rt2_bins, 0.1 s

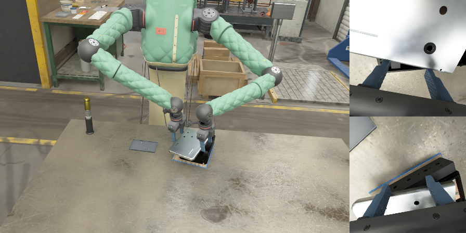R 636 110 84, -12 12 -99, -86 48 16, 70. L 721 264 98, -9 16 -98, -86 48 16, 70. Base. Camera 2036 102 1041, -86 -1 -51, -4 100 5

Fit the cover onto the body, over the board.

0 128 128 130 128 128 128 93 128 128 130 128 128 128 94 128 128 128
